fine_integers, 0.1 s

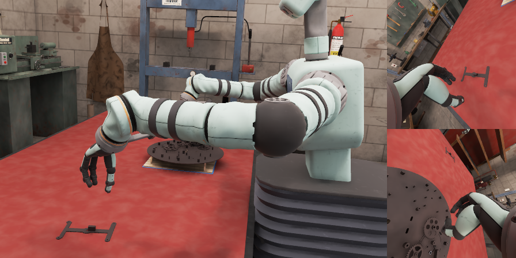R 508 -294 127, 16 -10 -98, 48 88 -1, 8, tips 15 25 90, 15 54 92, 5 36 62. L 528 388 170, -1 1 -100, -90 44 1, 38, tips 13 -14 104, 20 -65 105, 6 -65 105. Base. Camera 209 1106 501, 16 -96 -25, -98 -17 5
50765,-29427,12732,7301,28686,-866,818,1458,2461,9010,1469,5434,9167,529,3643,6191,52791,38756,16997,16623,-26613,-135,3804,1278,-1429,10445,1981,-6490,10536,554,-6495,10510,0,0,0

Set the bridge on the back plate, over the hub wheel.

49713,-28405,14245,7287,28746,-840,837,1468,2492,9019,1470,5413,9167,528,3651,6210,54594,35965,13555,19244,-24866,-79,3165,1280,-1724,10444,1983,-6058,10521,553,-6085,10500,2,13,0
